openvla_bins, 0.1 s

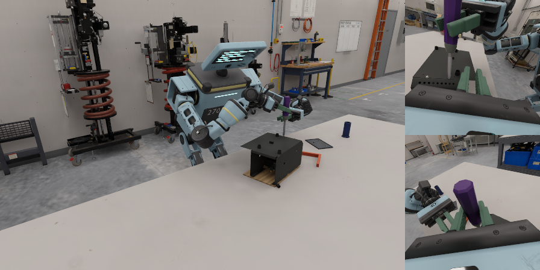R 426 -128 1247, 94 33 8, -4 35 -94, 28. L 424 -87 1342, -81 35 -47, -57 -27 78, 14. Base. Camera 624, -4 -94 -35

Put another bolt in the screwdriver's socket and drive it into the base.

128 130 129 128 128 128 0 128 128 128 128 128 128 33 128 128 128
